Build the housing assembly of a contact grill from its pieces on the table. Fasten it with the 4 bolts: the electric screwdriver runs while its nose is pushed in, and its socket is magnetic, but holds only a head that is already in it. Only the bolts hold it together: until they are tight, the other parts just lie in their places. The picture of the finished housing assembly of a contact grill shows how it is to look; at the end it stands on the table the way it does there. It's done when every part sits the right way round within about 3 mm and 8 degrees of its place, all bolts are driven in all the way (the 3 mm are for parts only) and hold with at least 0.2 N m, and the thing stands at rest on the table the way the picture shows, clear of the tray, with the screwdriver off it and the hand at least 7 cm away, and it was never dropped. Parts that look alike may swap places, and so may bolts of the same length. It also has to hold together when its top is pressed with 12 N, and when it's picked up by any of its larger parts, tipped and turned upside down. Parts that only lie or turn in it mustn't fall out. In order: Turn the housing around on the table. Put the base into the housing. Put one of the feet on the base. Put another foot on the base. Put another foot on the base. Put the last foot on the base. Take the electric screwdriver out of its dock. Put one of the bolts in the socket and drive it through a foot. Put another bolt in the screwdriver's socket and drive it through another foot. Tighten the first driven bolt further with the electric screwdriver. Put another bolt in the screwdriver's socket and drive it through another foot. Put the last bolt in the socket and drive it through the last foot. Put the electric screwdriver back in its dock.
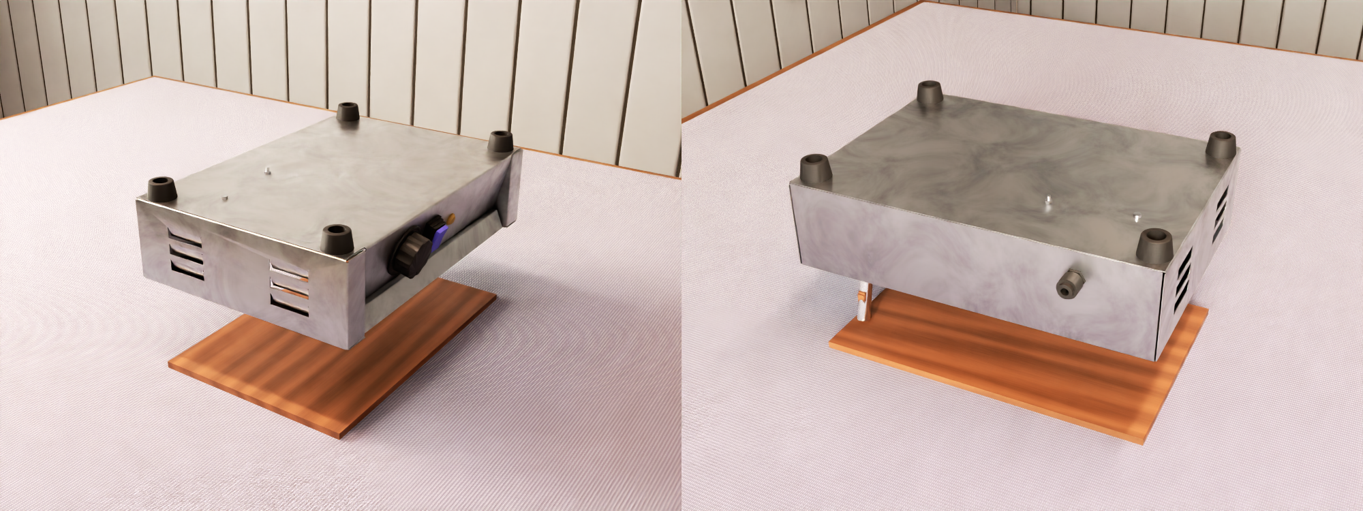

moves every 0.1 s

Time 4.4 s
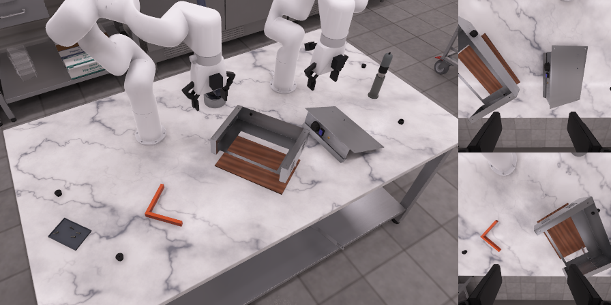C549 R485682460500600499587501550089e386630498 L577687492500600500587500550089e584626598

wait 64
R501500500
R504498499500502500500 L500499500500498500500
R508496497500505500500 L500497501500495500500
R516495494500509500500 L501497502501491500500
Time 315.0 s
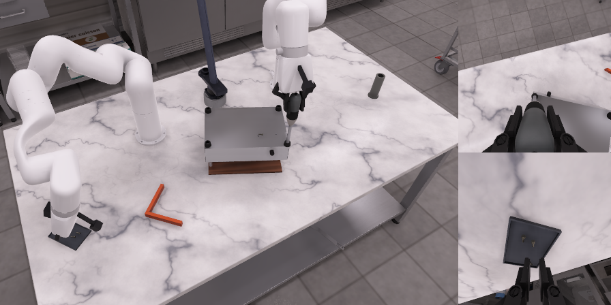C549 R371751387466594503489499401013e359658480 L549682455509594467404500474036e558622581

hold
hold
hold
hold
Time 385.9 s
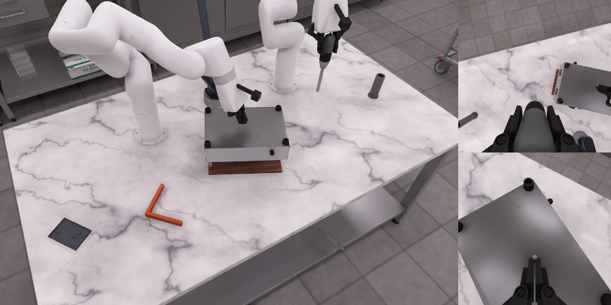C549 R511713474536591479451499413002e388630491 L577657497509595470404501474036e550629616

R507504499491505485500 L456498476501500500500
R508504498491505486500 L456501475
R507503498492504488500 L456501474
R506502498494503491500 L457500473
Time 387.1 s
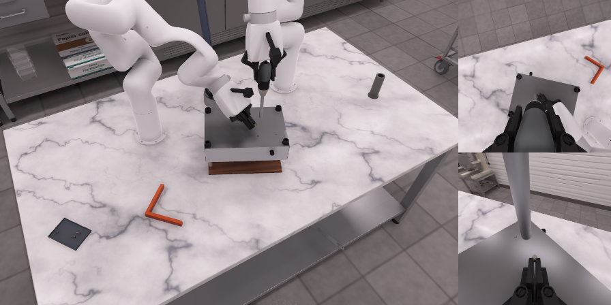C549 R519715470564558450439499421002e399625509 L525662466509596473404501473036e555622583

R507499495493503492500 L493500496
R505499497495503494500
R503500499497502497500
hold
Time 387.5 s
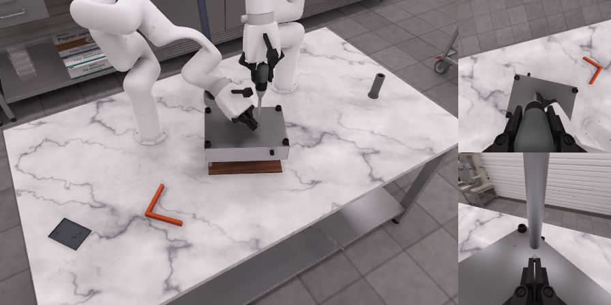C549 R521715469566549444436499423002e402624507 L524662465509596472404501473036e555622582

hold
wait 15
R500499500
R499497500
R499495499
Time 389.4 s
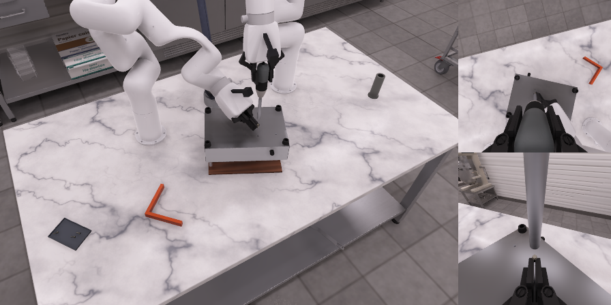C549 R521715469566549444436499423002e401624508 L524662465509596472404501473036e555622582

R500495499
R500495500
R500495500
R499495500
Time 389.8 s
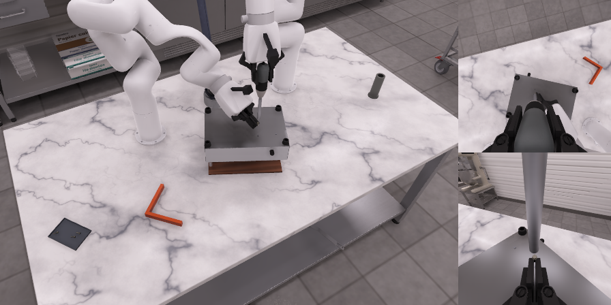C549 R521712469566549444436499423002e400624508 L524662465509596472404501473036e555622582

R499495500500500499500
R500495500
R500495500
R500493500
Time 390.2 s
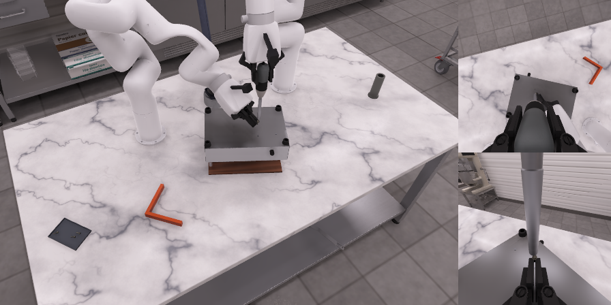C549 R520710469567549444436500423002e398625509 L524662465509596472404501473036e555622582

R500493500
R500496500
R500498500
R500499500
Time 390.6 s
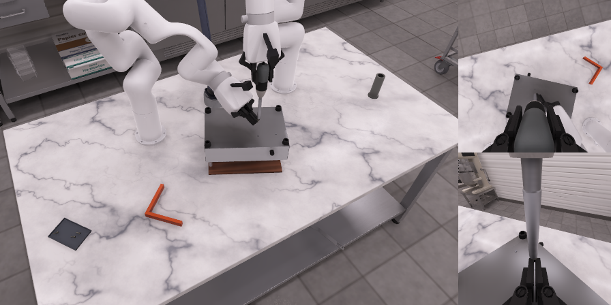C549 R520708469567549444436500423002e396626509 L524662465509596472404501473036e555622582

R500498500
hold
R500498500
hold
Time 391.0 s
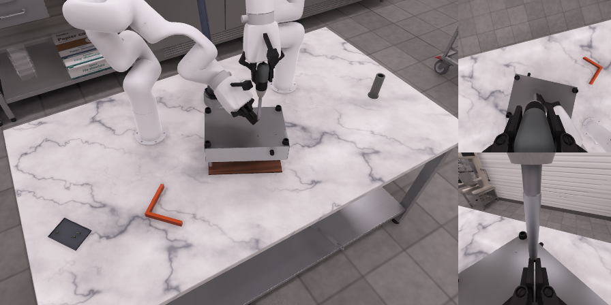C549 R520708469567549444436500423002e396626510 L524662465509596472404501473036e555622582

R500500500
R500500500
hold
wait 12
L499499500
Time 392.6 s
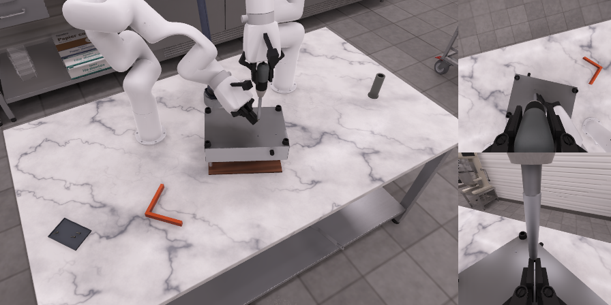C549 R520708469567549444436500423002e396626510 L524662465509596472404501473036e555622582

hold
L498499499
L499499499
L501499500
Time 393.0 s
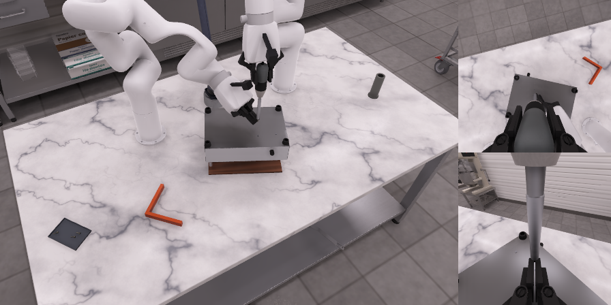C549 R520707469567549444436500423002e396626510 L524662465509596473404501473036e555622581

hold
L501499501
L499500501
hold
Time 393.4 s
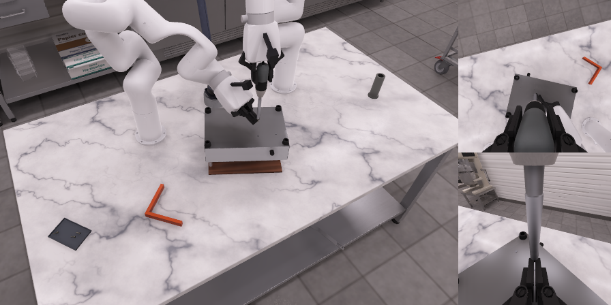C549 R520707469567549444436500423002e396626510 L524662465508596472404501473036e555622582

hold
L499499500
L500499499
L501499499
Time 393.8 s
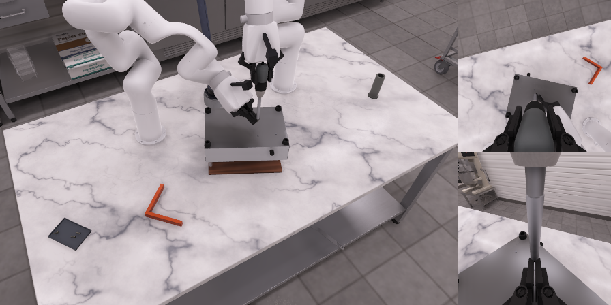C549 R520708469567549444436500423002e396626510 L524662465509596473404501473036e555622581

hold
hold
L500499501
L500499502
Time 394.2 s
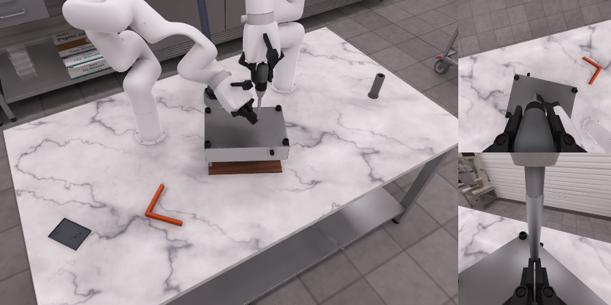C549 R520708469567549444436500423002e396626510 L524662465509596472404501473036e555622581

hold
L499500500
hold
L500499499
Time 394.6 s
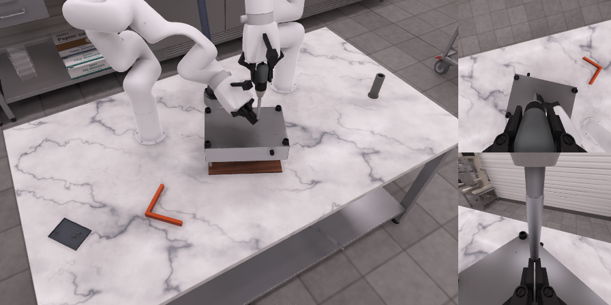C549 R520708469567549444436500423002e396626510 L524663465509596472404501473036e555622581

hold
hold
hold
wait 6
L500499501500504500500
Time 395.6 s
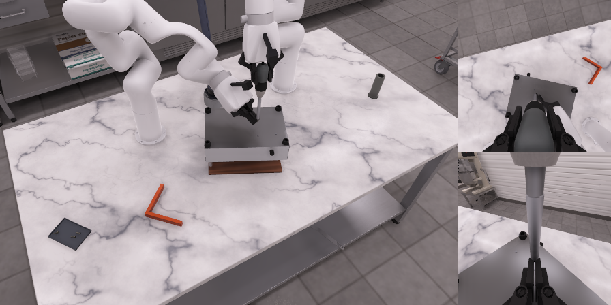C549 R520708469567549444436500423002e396626510 L524662465508596473403501474036e555622581

L500500502500509500500
L500500502500510500500
L499499501500510500500
L500499500500510500500
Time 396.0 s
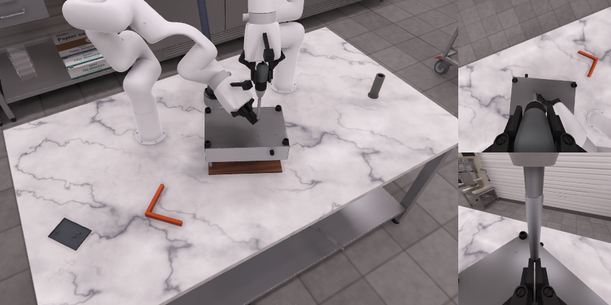C549 R520708469567549444436500423002e396626510 L524662466504596471401501489036e555622584

L500500500501510500500
L500500500501510500500
L500500501500511500500
L500499501500510500500
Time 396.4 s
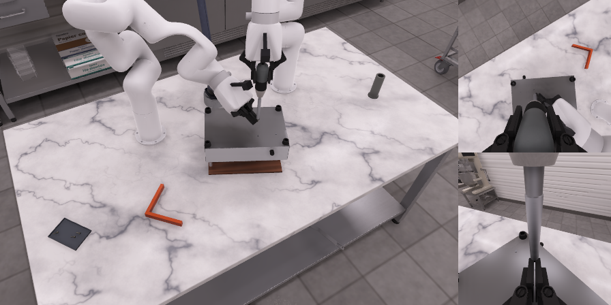C549 R520708469567549444436500423002e396626510 L524662466499595470400501504036e555622585

L500499500501509499500
L499500500501506499500
hold
hold
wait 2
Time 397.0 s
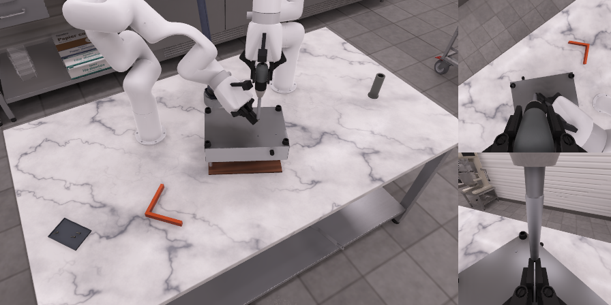C549 R520708469567549444436500423002e396626510 L523662466498596471401501511036e555622585

hold
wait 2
L500499500501503500500
L500499500501507500500
L500499501501509500500
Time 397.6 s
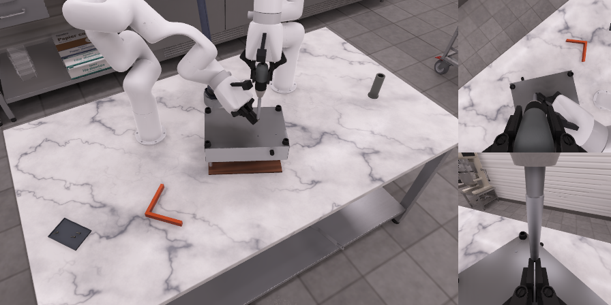C549 R520708469567549444436500423002e396626510 L523662465496596471402501518036e555622585

L500500501500510500500
L499499501500510500500
L500499500501510500500
L500499500501510500500
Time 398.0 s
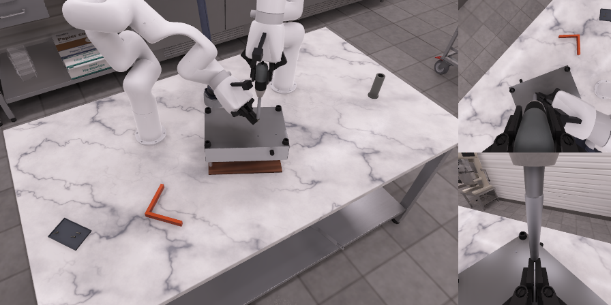C549 R520707469567549444436500423002e396626510 L523662466491596472406501533036e556622585

L500500500501510500500
L500500501501510500500
L500499501501510500500
L500499501500507500500
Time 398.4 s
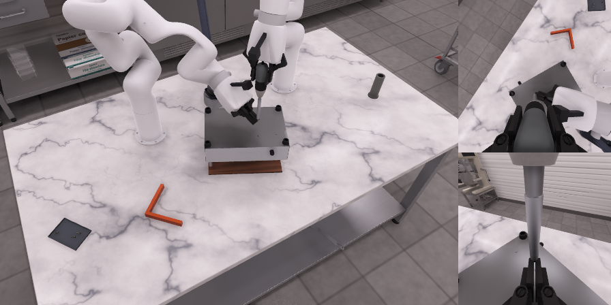C549 R520708469567549444436500423002e396626510 L523662466487596474411501546036e556622585

hold
L500499500501501500500
hold
hold
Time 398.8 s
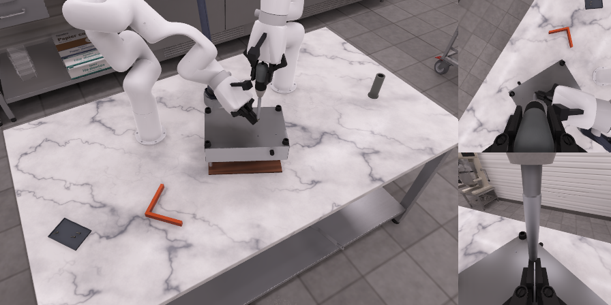C549 R520708469567549444436500423002e396626510 L523662466487596474412501548036e556622584

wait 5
L500499499
hold
L501500500
hold
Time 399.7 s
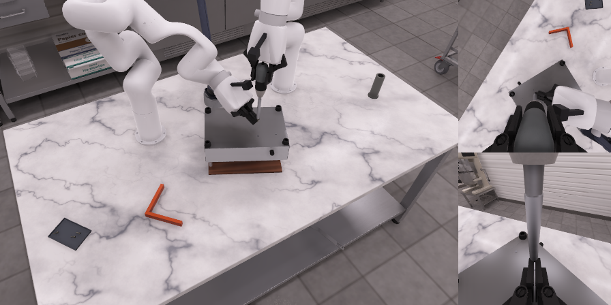C549 R520708469567549444436500423002e396626510 L523662465487596475412501548036e556622584

L500499501
hold
L499499499
hold
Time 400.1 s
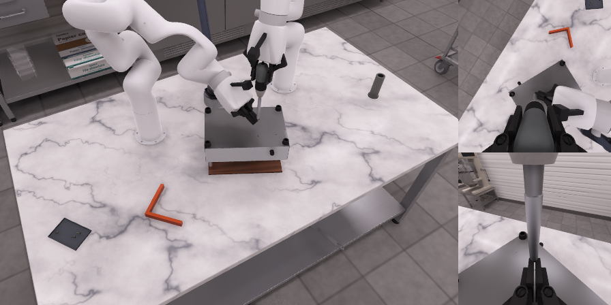C549 R520708469567549444436500423002e396626510 L523662465487596475412501548036e556622584

L499499498
L500499500
L501499501
L502499502
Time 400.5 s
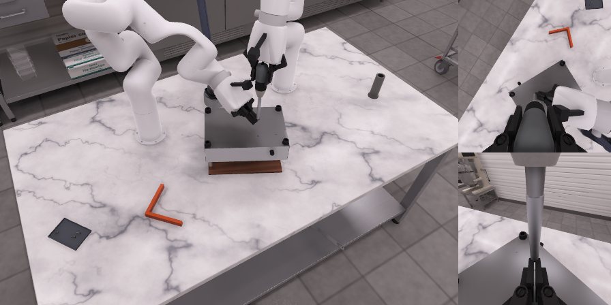C549 R520707469567549444436500423002e396626510 L523662465487596474412501548036e556622584

hold
hold
L499500500
hold
